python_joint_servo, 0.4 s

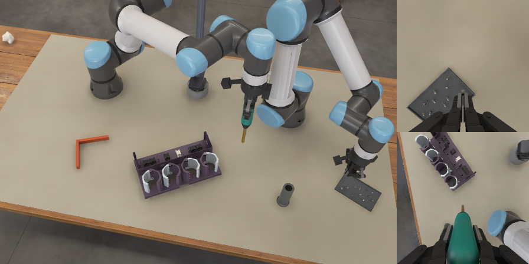R joints 55 32 48 80 90 -30, 360 239 1111, -1 0 -100, -100 8 1, 36. L joints -59 -4 138 132 91 50, 349 649 832, -2 -2 -100, -95 -32 2, 2. Camera 1122 219 2011, -58 -11 -81, -19 98 0
right.servo_j([0.957, 0.560, 0.835, 1.395, 1.570, -0.529])
right.gripper.move(0.036)
left.servo_j([-1.031, -0.074, 2.412, 2.309, 1.580, 0.868])
left.gripper.move(0.002)

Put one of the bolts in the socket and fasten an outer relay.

right.servo_j([0.957, 0.559, 0.833, 1.393, 1.570, -0.529])
right.gripper.move(0.026)
left.servo_j([-1.028, -0.118, 2.344, 1.830, 1.363, 0.740])
left.gripper.move(0.000)
